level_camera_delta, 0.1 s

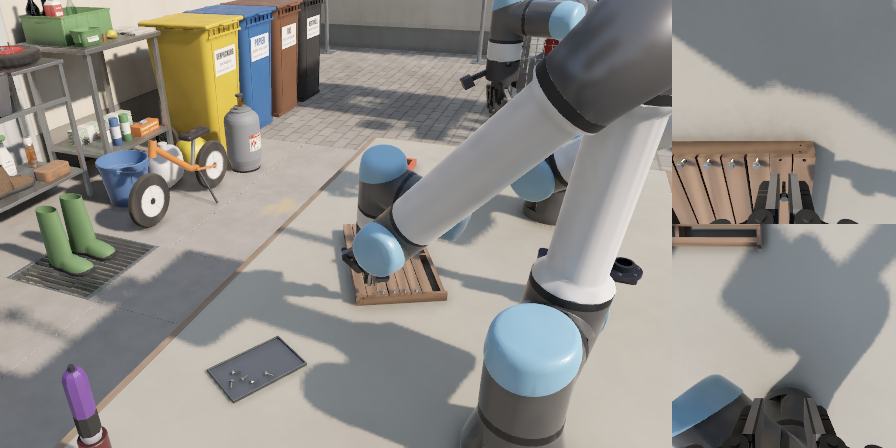R 382 431 1331, 1 100 0, -8 0 100, 30. L 62 613 941, -3 96 29, -100 -1 -8, 6. Camera 1454, -1 47 88, 100 2 0

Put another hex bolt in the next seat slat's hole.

R500500500 L501511500501500500494
